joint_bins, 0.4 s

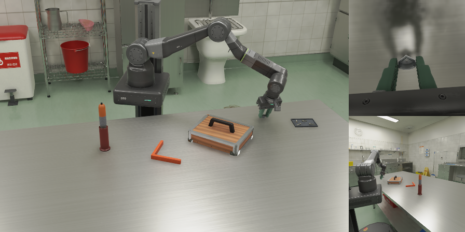R joints -81 76 38 19 79 52, 155 655 27, -34 -15 -93, 39 -92 0, 28. Torso joints 474. Base. Camera 2076 449 1005, -88 -11 -47, -14 99 1

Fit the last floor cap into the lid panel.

117 116 149 100 102 161 61 128 128 128 128
